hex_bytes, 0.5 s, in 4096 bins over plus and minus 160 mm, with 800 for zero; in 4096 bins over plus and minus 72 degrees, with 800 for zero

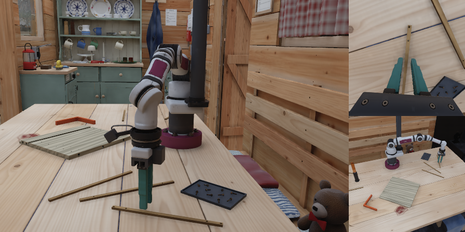R -58 356 678, 0 100 0, 25 0 97, 20. Camera 1149, 1 22 98, 100 -2 0

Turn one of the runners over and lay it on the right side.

7F97F18E6800800800BFF
